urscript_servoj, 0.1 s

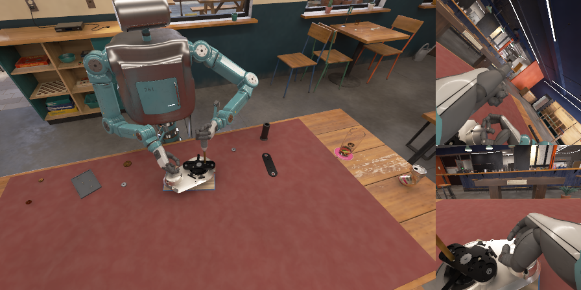R joints 17 7 -36 107 2 -56 68, 490 22 103, 17 66 -73, 97 -22 2, 4, tips 18 33 106, 18 61 108, 6 43 74. L joints 34 57 -56 115 39 12 105, 458 92 275, 0 -100 8, -100 0 -3, 0, tips 65 -95 79, 22 -37 71, 5 -35 69. Torso joints 314. Base. Camera 1103 17 850, -67 21 -71, 29 96 1
servoj([0.2976, 0.1231, -0.6238, 1.8650, 0.0350, -0.9703, 1.1862]) # right
rq_move(244) # right
set_thumb([0.018, 0.033, 0.106]) # right
set_index([0.018, 0.061, 0.108]) # right
set_middle([0.006, 0.043, 0.074]) # right
servoj([0.5863, 0.9909, -0.9749, 1.9997, 0.6835, 0.2172, 1.8331]) # left
rq_move(255) # left
set_thumb([0.065, -0.095, 0.079]) # left
set_index([0.022, -0.037, 0.071]) # left
set_middle([0.005, -0.035, 0.069]) # left
set_torso([0.314])
set_base([0.000, 0.000, 0.0000])

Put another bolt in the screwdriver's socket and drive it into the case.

rq_move(243) # right
set_index([0.018, 0.060, 0.107]) # right
servoj([0.5860, 0.9920, -0.9763, 1.9997, 0.6818, 0.2151, 1.8309]) # left
set_thumb([0.064, -0.096, 0.079]) # left
set_index([0.022, -0.038, 0.066]) # left
set_middle([0.005, -0.038, 0.062]) # left
